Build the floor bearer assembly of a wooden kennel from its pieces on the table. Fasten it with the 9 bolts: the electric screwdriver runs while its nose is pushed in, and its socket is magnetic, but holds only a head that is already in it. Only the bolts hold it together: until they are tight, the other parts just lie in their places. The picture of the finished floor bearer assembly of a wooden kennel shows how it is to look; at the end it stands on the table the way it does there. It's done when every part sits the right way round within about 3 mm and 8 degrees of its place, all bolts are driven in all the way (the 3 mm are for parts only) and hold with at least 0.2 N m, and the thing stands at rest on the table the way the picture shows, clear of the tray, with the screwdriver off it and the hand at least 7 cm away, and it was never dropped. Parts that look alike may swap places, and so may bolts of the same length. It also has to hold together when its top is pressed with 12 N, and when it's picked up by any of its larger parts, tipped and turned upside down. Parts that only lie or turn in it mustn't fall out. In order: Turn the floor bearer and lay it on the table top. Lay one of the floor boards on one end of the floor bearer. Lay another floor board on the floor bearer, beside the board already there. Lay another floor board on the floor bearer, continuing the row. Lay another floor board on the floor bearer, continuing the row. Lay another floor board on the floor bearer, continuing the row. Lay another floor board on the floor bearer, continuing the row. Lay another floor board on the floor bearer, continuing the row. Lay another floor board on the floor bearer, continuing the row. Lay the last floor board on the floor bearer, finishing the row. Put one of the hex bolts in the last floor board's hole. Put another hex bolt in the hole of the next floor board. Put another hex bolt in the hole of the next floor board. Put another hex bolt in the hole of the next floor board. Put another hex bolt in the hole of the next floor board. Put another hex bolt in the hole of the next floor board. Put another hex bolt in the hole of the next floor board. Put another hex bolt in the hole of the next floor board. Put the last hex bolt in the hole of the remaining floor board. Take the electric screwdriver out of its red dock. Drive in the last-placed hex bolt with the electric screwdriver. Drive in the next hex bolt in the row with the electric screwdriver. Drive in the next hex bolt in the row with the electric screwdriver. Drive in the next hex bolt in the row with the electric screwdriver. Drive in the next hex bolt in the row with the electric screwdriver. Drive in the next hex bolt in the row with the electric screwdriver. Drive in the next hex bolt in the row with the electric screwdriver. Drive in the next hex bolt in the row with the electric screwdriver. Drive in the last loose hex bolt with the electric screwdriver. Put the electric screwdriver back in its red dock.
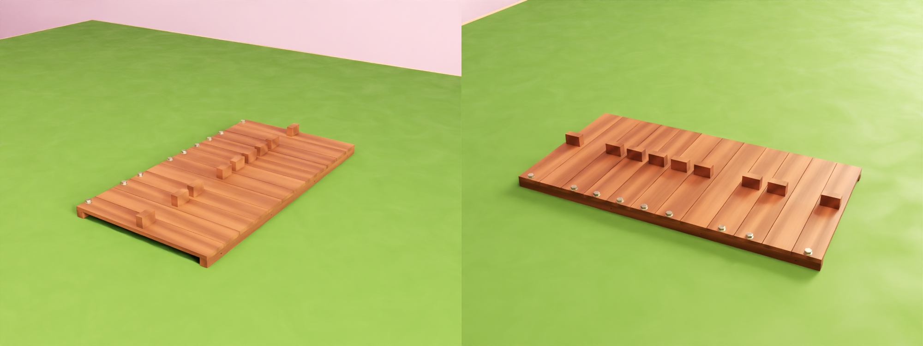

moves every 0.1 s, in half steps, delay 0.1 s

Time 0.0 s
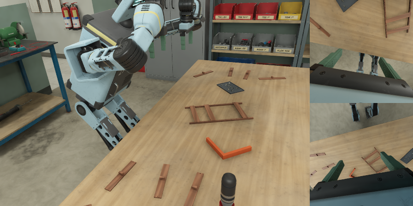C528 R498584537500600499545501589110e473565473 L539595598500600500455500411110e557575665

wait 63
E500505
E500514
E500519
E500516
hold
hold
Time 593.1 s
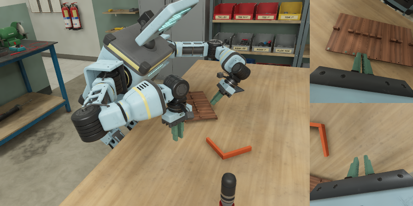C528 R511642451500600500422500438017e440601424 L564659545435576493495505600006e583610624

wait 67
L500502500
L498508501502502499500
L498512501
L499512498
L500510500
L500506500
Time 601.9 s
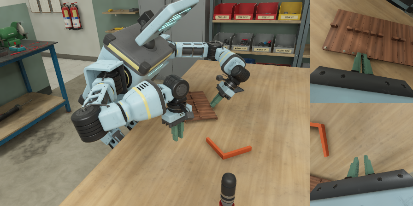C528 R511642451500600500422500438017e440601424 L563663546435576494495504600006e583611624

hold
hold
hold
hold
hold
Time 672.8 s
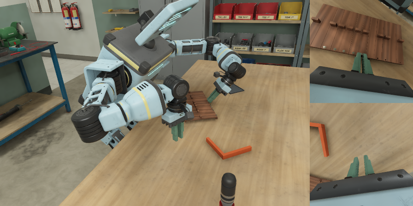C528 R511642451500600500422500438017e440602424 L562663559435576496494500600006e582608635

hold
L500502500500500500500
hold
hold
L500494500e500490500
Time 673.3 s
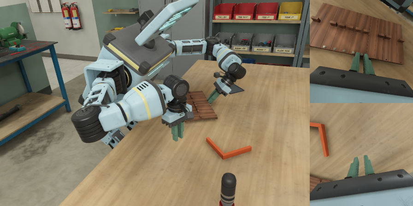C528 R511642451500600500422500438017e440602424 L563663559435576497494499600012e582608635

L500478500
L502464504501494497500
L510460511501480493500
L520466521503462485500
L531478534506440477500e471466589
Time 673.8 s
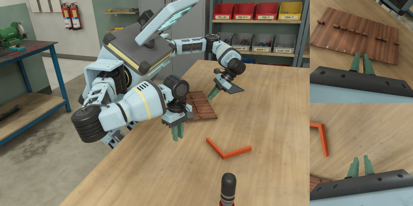C528 R511642451500600500422500438017e440602424 L563658560436577495491499600012e581604639

Re502504499 L537486542511426472500
L538488544515422472500e459472588
Re502504499 L537490542519422475500
L538486539522422477500e467472550
L535494543525422483500
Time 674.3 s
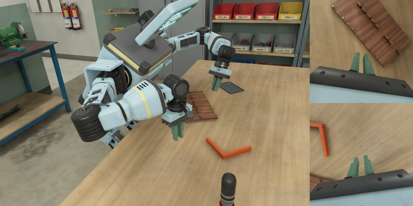C528 R511642451501600500422500438017e440601424 L573653570470591471430500571012e572597661

L538488539529422485500
L536494540531422491500
L535494538531422495500e504474487
Re502504499 L534496536530422498500
L534496536532422502500e513478473
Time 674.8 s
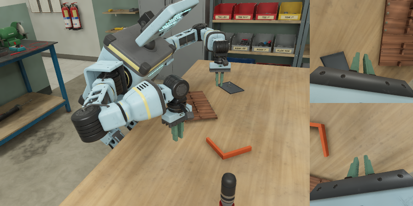C528 R511642451500600500422500438017e440601424 L582651581498599486400499507012e569591665

Re502506499 L532500537531422509500
L535494534529422512500e513478469
Re502510499 L532504536529422517500
L536498531525422519500e512488471
L534506532523422524500
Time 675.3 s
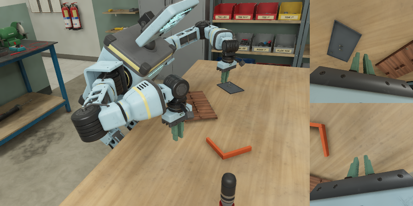C528 R511642451501600500422500438017e440601423 L592650591490599511421499438012e572587658

L538502530517424525500
L536508531514424527500
L539506532510422529500e506516495
L540506531505422531500
L542506530499424530500
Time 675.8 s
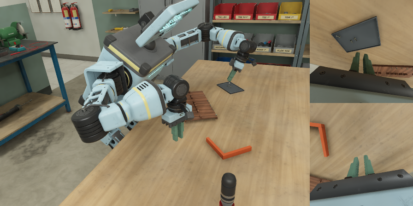C528 R511642451500600500422500438017e440602423 L601651599458590507483500402012e575590653

L537512528497434526500
L529524521497450520500e500522504
Re502506499 L518536513497468513500
L508536507e502514499
L502528504
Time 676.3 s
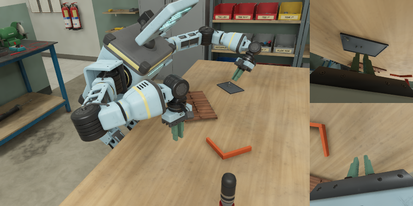C528 R511642451501600500422500438017e440601424 L610655605443579480534500406012e576597655

hold
L498506501500500500500
hold
hold
hold
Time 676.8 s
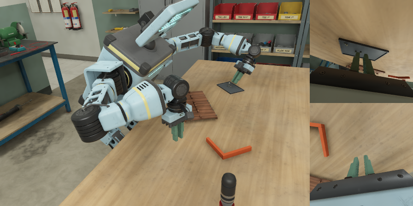C528 R511642451500600500422500438017e440601423 L610659606442579477537500407012e576598654

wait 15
L491504496500496500500
L479510490500490500500
L475512490500486500500
L478512491500486500500
L485514492500490500500
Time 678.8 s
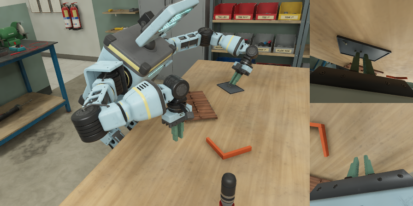C528 R511642451500600500422500438017e440601424 L607661605444579474542501409012e574598658

L491514496
L497512499
L500512500
L500508500
hold
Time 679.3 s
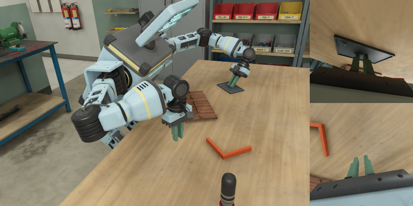C528 R511642451500600500422500438017e440601424 L604664603445579472546500411012e573600660

L501506502500500500488
hold
hold
hold
hold
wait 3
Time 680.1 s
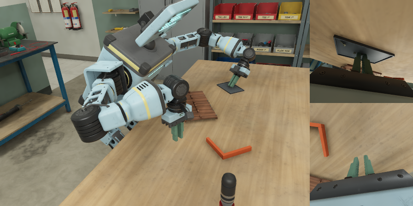C528 R511642451500600500422500438017e440601423 L605664603445579471546500411006e573600660

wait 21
L498502501
L498486501
L498466501502502499500
L496448497500510496500
L491450491502524490500e501470493
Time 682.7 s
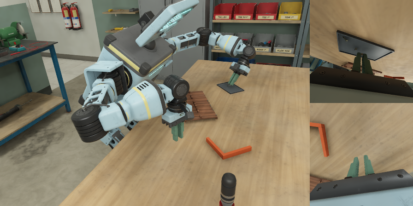C528 R511642451500600500422500438017e440601423 L604659604445579473545500411006e572599661

Re502504499 L478466482503548480500
L467484474504570473500e507472478
L462492474501578470500
L466488473494580470500
L465496475490578471500e497482499
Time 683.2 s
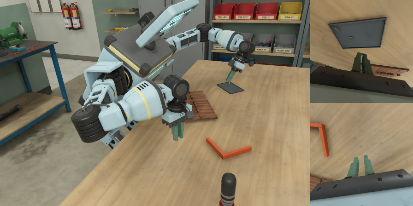C528 R511642451500600500422500438017e440601423 L597652598457590501492497400006e573592658

Re500504500 L464494473485578471500
L464494473480578474500
L464496478477576478500
L464494478475578481500e486500525
L463498476472578485500
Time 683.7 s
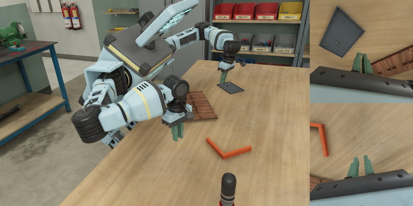C528 R511642451500600500422500438017e440602423 L589651592482598507432493427006e571589660

L466498477469578491500
L464502478469578496500
L467502479468578498500e484514526
L467502479468578503500
L468502476469578509500
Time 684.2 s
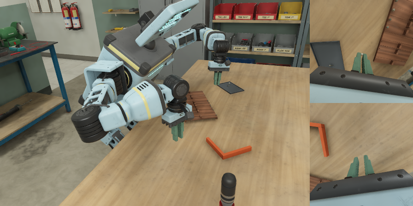C528 R511642451500600500422500438017e440602424 L578651585489598486401489502006e567593667

L468504476471578514500
L470506477473578518500e513510482
L468506476475580522500
L468506476479580524500
L469506475482578527500
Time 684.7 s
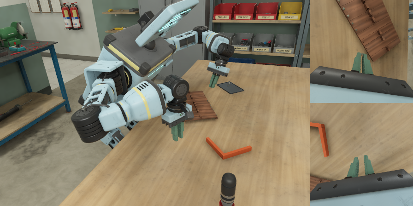C528 R511642451500600500422500438017e440602423 L569652579459589481431484570006e570596665

L471508474485576528500e542512420
L472510476491570527500
L478516482496556522500
L485524488498538514500
L492530493499520507500
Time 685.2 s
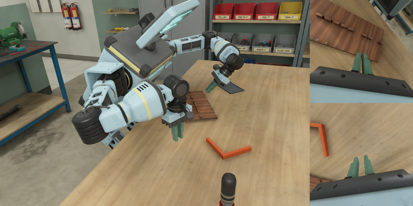C528 R511642451500600500422500438017e441603423 L563655573435575506489482598006e580601645

L496526497
hold
L501504502
hold
hold
hold
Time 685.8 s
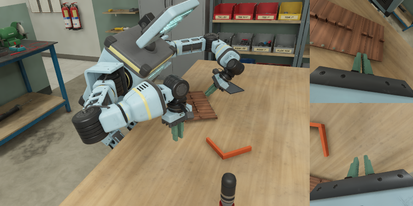C528 R511642451500600500422500438017e441603423 L562660573434574510494482598006e581604641

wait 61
L500500500497500499500
L499504498481500498500
L498506496468500498500
L499506498475500499500
L500508500
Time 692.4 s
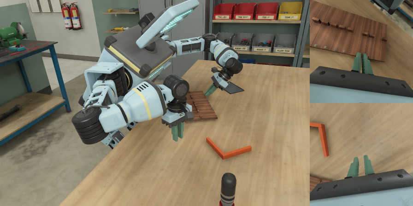C528 R511642451500600500422500438017e441603423 L562660572435576498494497600006e580605646

L500508500
L500508500
L500506500
L500506500
hold
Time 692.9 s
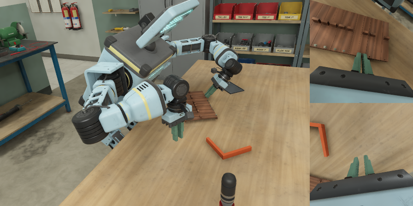C528 R511642451500600500422500438017e441603423 L562662572435576497494499600006e579607647

L498504501
hold
hold
hold
hold
